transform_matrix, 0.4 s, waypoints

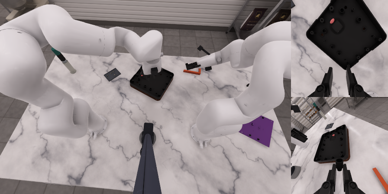R 467 -254 151, 1 83 -56, 80 -34 -50, 15. L 341 4 185, 0 -1 -100, 31 -95 1, 32. Camera -98 5 787, 44 4 -90, 8 -100 0
right matrix: 0.603 0.798 0.011 0.467 0.438 -0.343 0.831 -0.254 0.667 -0.496 -0.556 0.151; gripper: 0.015
left matrix: 0.949 0.314 0.003 0.341 0.314 -0.949 -0.011 0.004 -0.001 0.011 -1.000 0.185; gripper: 0.032

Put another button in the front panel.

right matrix: 0.316 0.949 0.008 0.448 0.265 -0.096 0.960 -0.136 0.911 -0.302 -0.281 0.165; gripper: 0.000
left matrix: 1.000 -0.030 0.002 0.381 -0.030 -1.000 -0.007 0.000 0.002 0.007 -1.000 0.236
